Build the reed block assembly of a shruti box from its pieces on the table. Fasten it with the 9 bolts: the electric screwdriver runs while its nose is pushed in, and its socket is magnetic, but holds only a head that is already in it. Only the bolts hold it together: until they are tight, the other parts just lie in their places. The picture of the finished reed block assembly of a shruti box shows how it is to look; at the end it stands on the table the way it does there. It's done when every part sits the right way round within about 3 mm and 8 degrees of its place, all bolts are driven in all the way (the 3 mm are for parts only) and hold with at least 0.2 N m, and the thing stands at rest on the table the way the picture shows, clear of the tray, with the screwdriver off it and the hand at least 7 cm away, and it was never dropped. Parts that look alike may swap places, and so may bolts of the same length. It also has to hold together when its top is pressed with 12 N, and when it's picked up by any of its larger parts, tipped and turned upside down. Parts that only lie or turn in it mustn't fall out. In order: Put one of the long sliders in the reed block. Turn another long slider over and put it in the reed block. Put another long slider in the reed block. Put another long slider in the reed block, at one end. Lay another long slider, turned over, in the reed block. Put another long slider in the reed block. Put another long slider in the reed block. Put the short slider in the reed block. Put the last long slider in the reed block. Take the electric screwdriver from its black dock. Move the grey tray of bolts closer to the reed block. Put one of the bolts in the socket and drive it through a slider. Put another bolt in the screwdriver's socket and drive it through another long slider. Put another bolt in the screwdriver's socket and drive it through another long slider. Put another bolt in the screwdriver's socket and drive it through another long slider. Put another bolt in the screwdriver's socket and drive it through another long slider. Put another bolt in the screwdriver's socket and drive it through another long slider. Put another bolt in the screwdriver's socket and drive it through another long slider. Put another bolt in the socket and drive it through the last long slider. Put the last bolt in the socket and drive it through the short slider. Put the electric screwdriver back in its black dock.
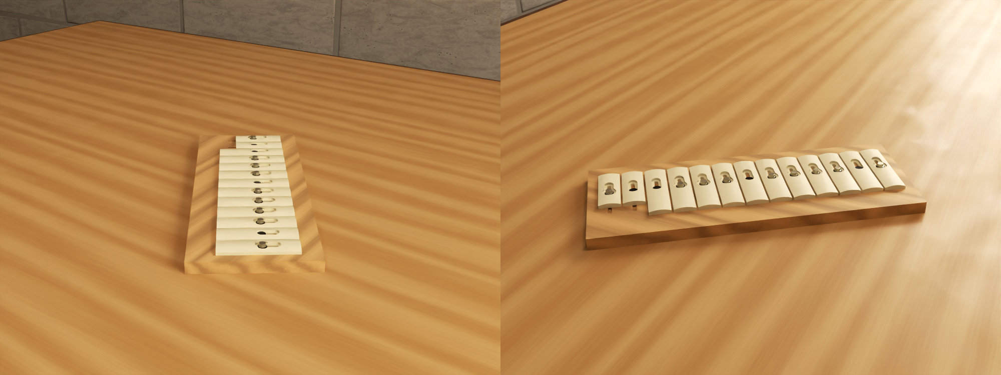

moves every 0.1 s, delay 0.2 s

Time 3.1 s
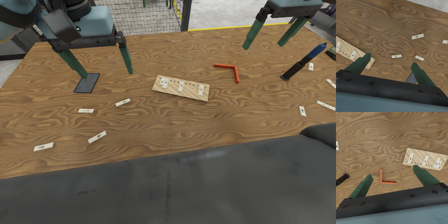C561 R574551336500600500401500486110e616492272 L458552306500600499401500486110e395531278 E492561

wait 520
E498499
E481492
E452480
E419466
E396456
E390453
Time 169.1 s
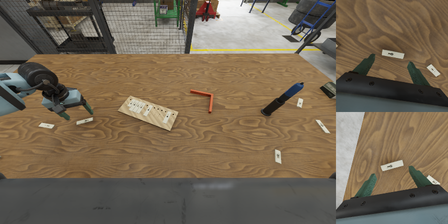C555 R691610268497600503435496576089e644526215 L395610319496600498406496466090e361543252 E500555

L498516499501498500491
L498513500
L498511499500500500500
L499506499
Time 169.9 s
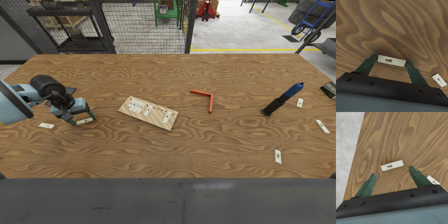C555 R691610268497600503435496576089e644526215 L394621318496600498407496463083e362547252 E500555

hold
hold
hold
L500500500500500500496
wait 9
L501497500
L503487500
L508478501500498500500
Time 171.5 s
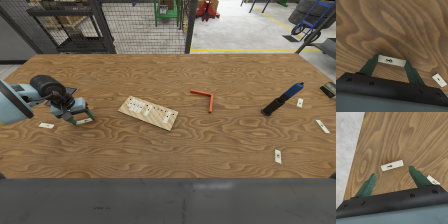C555 R691610268497600503435496576089e644526215 L394621318496600498407496463072e362547252 E500555

L522479503500493500500
L536483506500488499500
L543487509500486499500e514496525
L547489511501485499500
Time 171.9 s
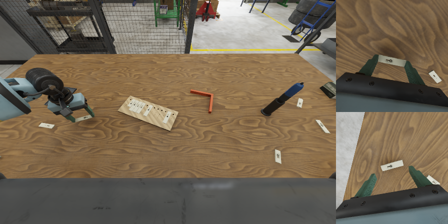C555 R691610268497600503435496576089e644526215 L399613318497600498409496459072e362545254 E500555

L549490512501485499500
L550492512500485499500
L549494512500485499500
L548496512501485500500
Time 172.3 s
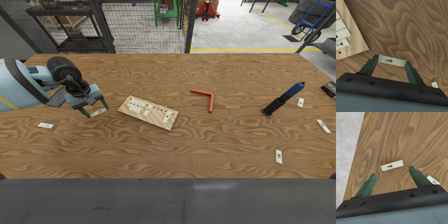C555 R691609268497600503435496576089e644526214 L420607323498600498421498439072e370544266 E500555

L549500512501485500500
L549503512501485499500e534502526
L548505512501485499500
L546507511502485499500
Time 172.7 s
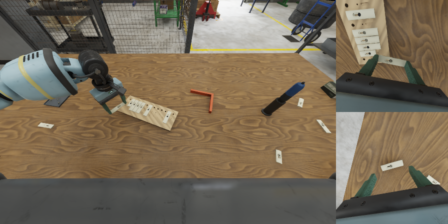C555 R691610268497600503435496576089e644526214 L444606329499600498439498421072e387545282 E500555

L542510508502486500500
L537511507501488500500
L523515504
L509516501
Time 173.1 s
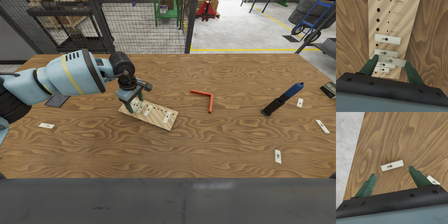C555 R691610268497600503435496576089e644526215 L462609333500600500456500410072e399548289 E500555

L502510500501500499500
hold
hold
hold
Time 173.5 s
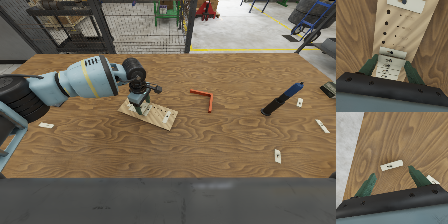C555 R691610268497600503435496576089e644526215 L468615334500600501461501408072e405551291 E500555

hold
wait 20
L500502500499499500500
L499505500
L498506500
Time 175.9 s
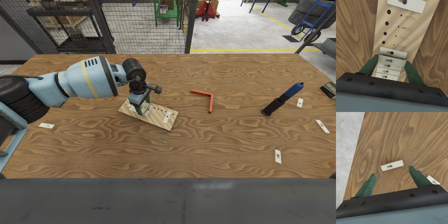C555 R691610268497600503435496576089e644526215 L468616334500600500462500408072e405552291 E500555

L498504500
L499503500
L500502500
L500502500
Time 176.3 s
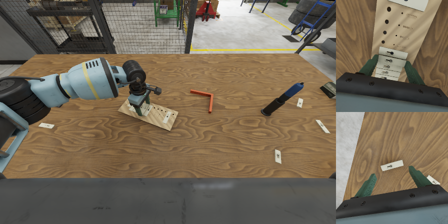C555 R691610268497600503435496576089e644526215 L468617334500600500462500408072e405552290 E500555

L499501501
L498501501
hold
hold
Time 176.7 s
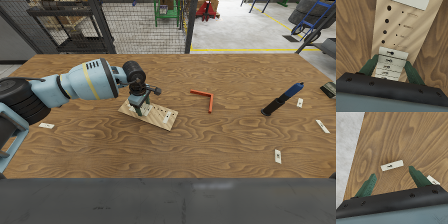C555 R691610268497600503435496576089e644526215 L467618334500600500462500408072e405553290 E500555

hold
L500500500
L501501499
hold
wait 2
